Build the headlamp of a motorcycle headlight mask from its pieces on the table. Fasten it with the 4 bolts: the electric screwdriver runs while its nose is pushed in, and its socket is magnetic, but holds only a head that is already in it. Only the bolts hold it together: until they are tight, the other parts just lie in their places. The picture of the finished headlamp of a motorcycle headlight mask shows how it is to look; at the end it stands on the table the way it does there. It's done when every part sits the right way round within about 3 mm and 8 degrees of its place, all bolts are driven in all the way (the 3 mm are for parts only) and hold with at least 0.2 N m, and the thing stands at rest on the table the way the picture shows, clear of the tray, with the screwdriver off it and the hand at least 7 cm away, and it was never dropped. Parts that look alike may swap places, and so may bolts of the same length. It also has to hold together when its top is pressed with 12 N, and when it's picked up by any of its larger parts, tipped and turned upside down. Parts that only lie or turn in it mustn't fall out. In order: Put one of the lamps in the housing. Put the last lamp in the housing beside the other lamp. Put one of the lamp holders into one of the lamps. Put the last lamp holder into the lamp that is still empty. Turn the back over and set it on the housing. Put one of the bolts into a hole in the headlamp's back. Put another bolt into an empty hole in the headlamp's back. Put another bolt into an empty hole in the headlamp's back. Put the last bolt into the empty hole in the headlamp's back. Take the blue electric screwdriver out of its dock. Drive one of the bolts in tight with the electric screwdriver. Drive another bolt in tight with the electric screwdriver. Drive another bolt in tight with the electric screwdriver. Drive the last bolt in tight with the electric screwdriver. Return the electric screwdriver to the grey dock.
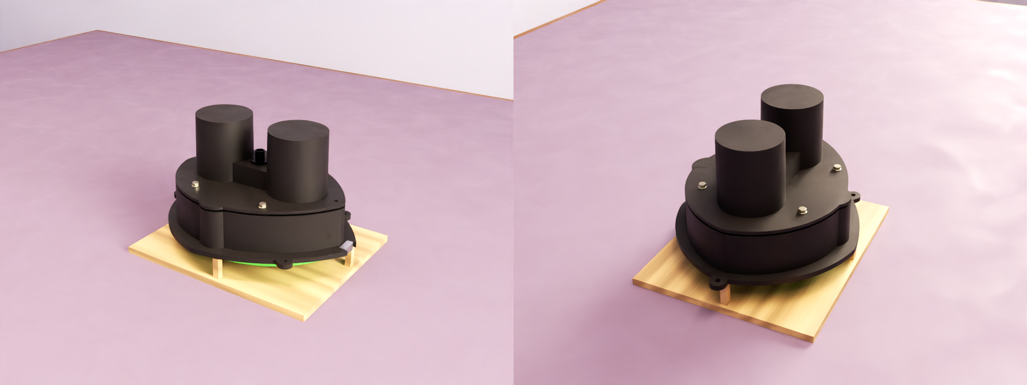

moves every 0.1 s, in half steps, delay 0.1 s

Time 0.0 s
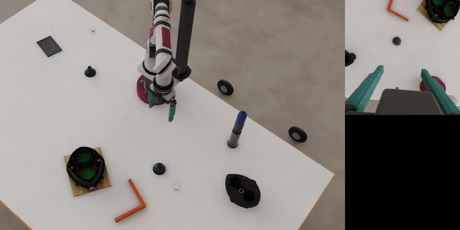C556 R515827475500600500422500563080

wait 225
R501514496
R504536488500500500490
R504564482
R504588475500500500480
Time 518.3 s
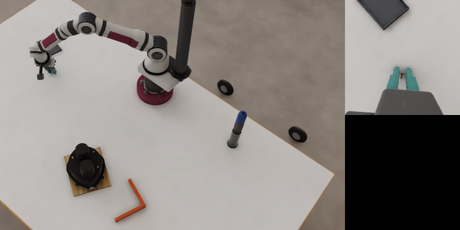C556 R390910585506594534599499485013

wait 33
R500496500498500501500
R499484498490500501500
R499476498478500504500
R499476498460500506500
R499478498446500509500
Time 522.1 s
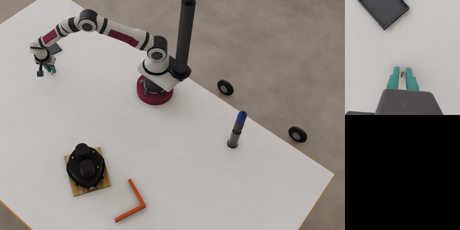C556 R390908585505596527599499485013

R499484496439500509500
R499490496438502509503
R499494496436502510500
R499498496436500510500
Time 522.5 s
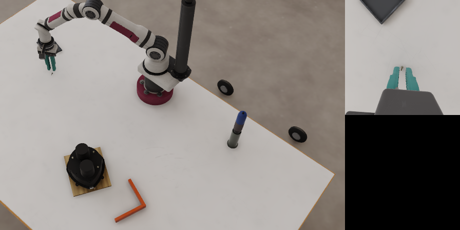C556 R390905584499599487599499485013

R498502494434500511500
R498504494436500512495
R498508494436500512500
R499514496442500510500
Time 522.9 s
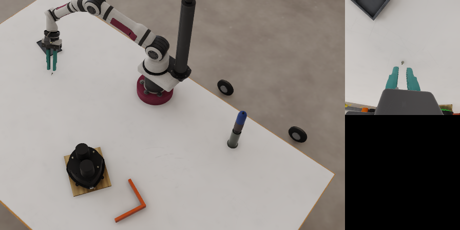C556 R389905583492583445599499485016

R499516498452502508500
R499516498468502505500
R502510499484500503500
R502504499494500502500
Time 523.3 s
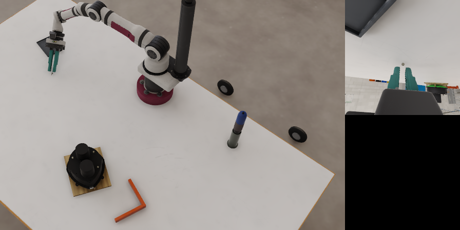C556 R389908583488560421599499485011

hold
hold
hold
hold
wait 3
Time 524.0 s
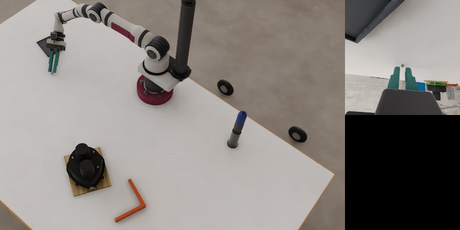C556 R389909583488558419599500485011

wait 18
R500500500500504500500
R497502499500510500500
R497504499500514500500
R497504497500516500500
R499504498499512498500
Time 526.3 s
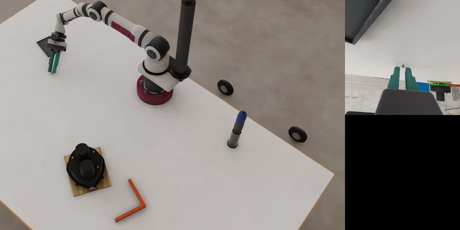C556 R389909582483558420598500479011

R500504500
R500504500
R500504500
R500504500
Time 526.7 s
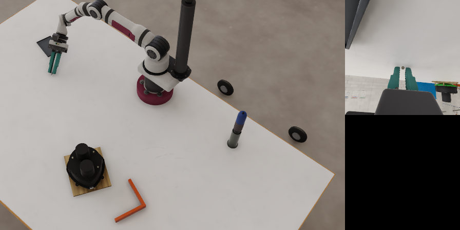C556 R389910582479557421597499474011

R502506499
R500500500
hold
hold
hold
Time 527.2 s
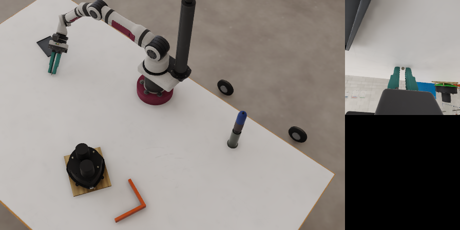C556 R389910582479557421597499474011

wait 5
R502500499500500500489
hold
hold
hold
hold
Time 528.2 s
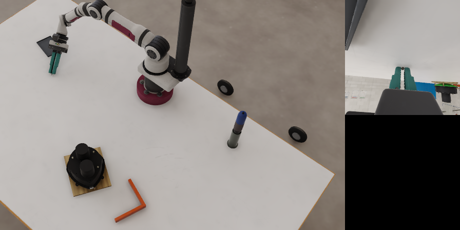C556 R389910582479558421597499474006

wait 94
R500494500500498500500
R500478500502494499500
R501460496506484500500
R503442484510466499500
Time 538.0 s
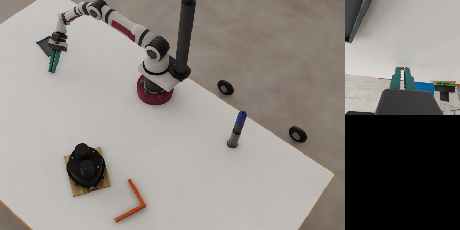C556 R389907582482558421597499477006

R508430469515450499500
R514428455517438500500
R518434443520432502500
R522444431520428502500
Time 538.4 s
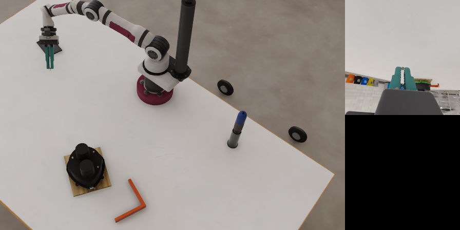C556 R391893575509568427599500513006

R527450425518428504500
R527456420518428509500
R528460418517426511500
R531466415515426514500
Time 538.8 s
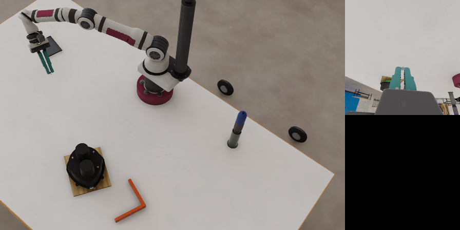C556 R395883560538578450580500560006

R531472413512426515500
R533474412510424518500
R534476410509424520500
R535478407507424521500
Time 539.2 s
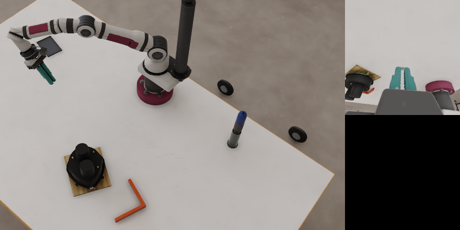C556 R402877541546587482538500593006

R532482406503424520500
R530486405499424522500
R530488405495424523500
R532492404493422522500
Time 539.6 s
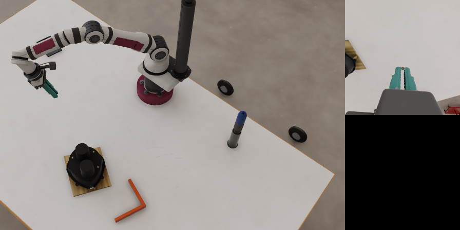C556 R408874521534594507483499599006

R533494401488422521500
R533494401486422520500
R534496403483420519500
R534498403480420516500
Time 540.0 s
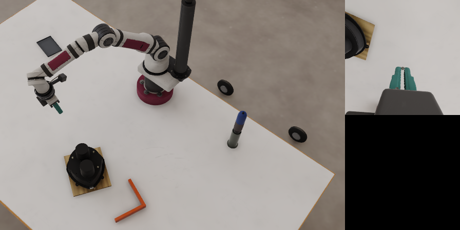C556 R415872501513598514432499574006

R533502401477420512500
R533506401475420509500
R534510403475420507500
R531514406473420503500
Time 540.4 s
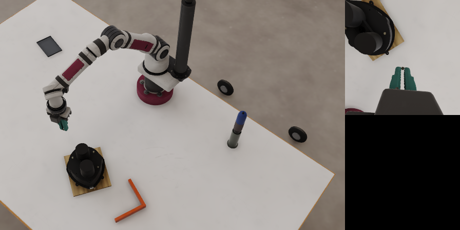C556 R423873480500600503403499524006

R529516409474420499500
R528520412473420495500
R524520424476430493500
R514514455483460495500
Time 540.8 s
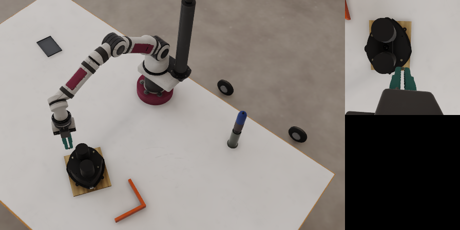C556 R430877462505599486406500467006

hold
R497500499497500499500
hold
hold
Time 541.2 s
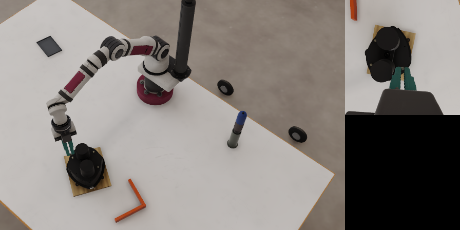C556 R431877458508598482410499457006

hold
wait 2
R500502500500498500500
R507512476494474496500
R516526450486444490500
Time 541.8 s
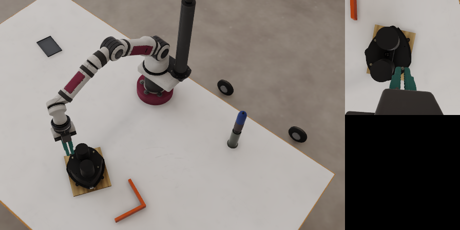C556 R431878458509598482411500455006

R520540442483430487500
R516548450482432485500
R510546469485450488500
R505540483491470493500
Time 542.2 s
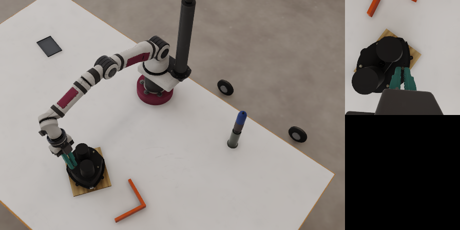C556 R435886448527594481441501420006

R502526493
R501512497498496501500
hold
hold
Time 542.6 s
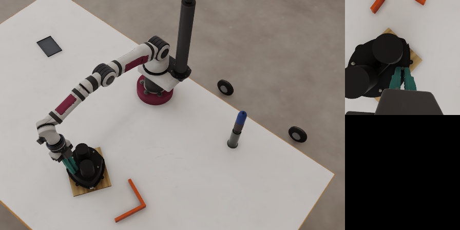C556 R435891447530593481448499415006

hold
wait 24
R499504498
R499508498
R499508498
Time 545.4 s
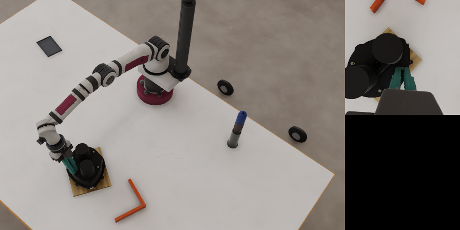C556 R435891446530593481448499415006

R500506500
R500506500
hold
R500500500
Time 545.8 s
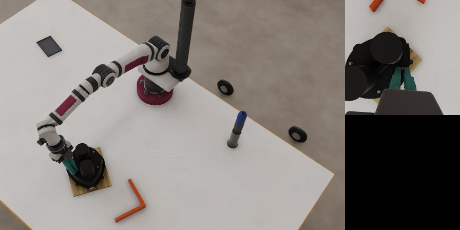C556 R435892446530593481448499415006

hold
hold
hold
hold
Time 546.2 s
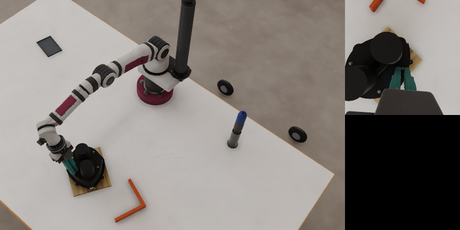C556 R435892446530593481448499415006

hold
hold
hold
hold
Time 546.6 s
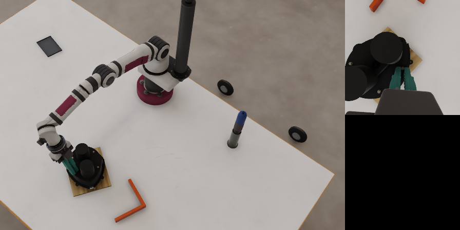C556 R435892446530593481448499415006

hold
hold
hold
hold
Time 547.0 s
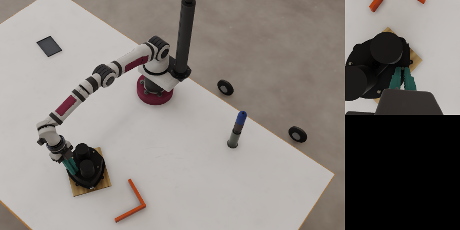C556 R435892446530593481448499415006

hold
hold
hold
hold
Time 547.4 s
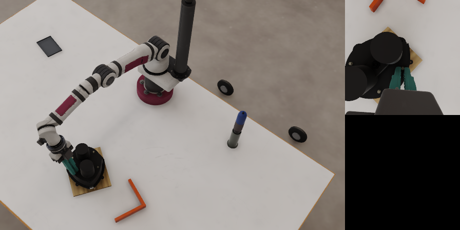C556 R435892446530593481448499415006

hold
hold
hold
hold
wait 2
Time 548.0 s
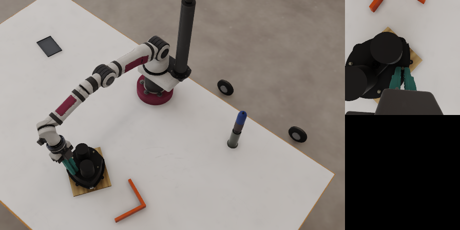C556 R435892446530593481448499415006

hold
hold
hold
hold
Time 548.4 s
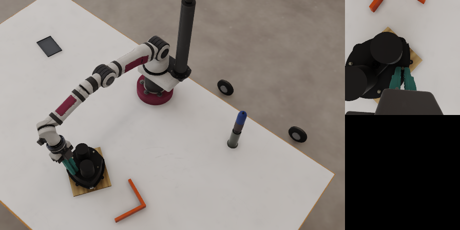C556 R435892446530593481448499415006

R501500497
R501502497
hold
R502502499
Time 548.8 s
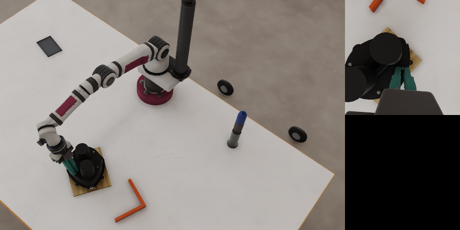C556 R435892446530593481448499415006

R502502499
R501502502
R501502502
R499504503
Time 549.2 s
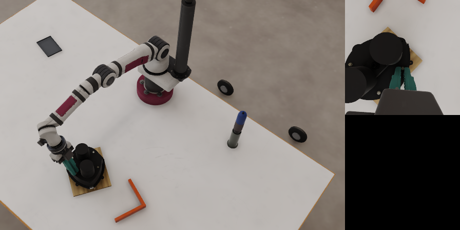C556 R435893446530593481448499415006

R498504501
hold
R497502499
R499502498
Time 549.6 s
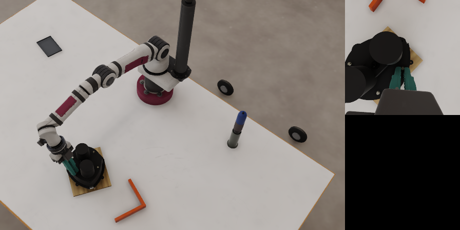C556 R435893446530593481448499415006

hold
R501502497
hold
R502502499
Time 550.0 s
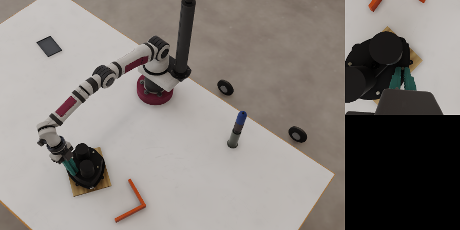C556 R435893446530594481448499415006

hold
hold
hold
hold
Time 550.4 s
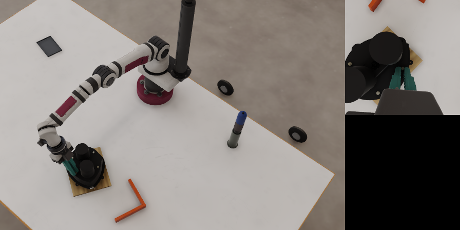C556 R435893446530594481448499415006

hold
hold
hold
hold
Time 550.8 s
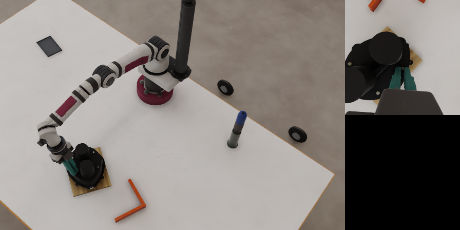C556 R435893446530594481448499415006

hold
hold
hold
hold
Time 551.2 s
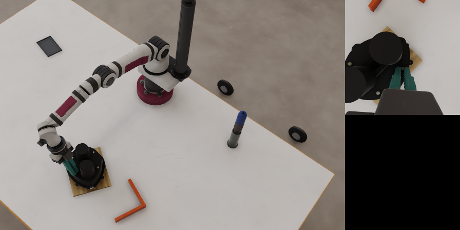C556 R435893446530594481448499415006

hold
hold
hold
hold
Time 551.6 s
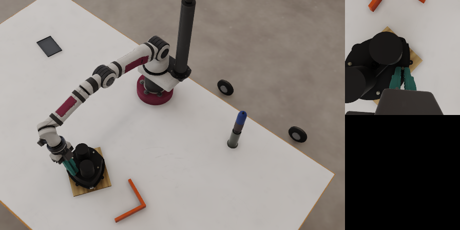C556 R435893446530594481448499415006

hold
hold
hold
hold
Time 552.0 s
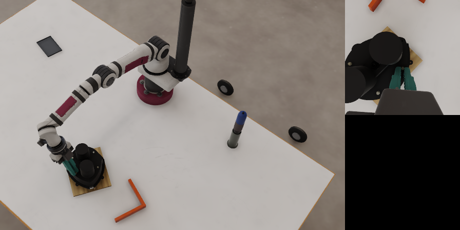C556 R435893446530594481448499415006

hold
hold
hold
hold
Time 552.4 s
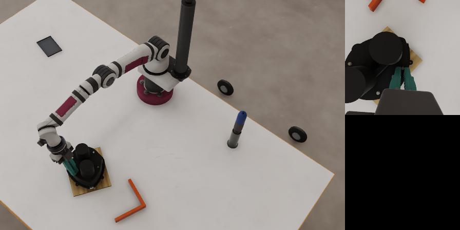C556 R435893446530594481448499415006

hold
hold
hold
R501500502
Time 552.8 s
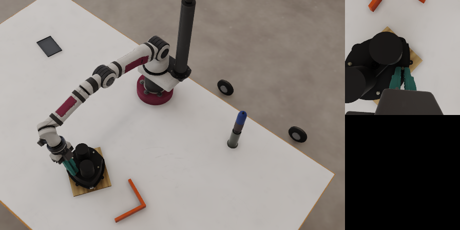C556 R435893446530594481448499415006

R501498502501500497514
R500498500500500500505
R500500500500500500500
hold
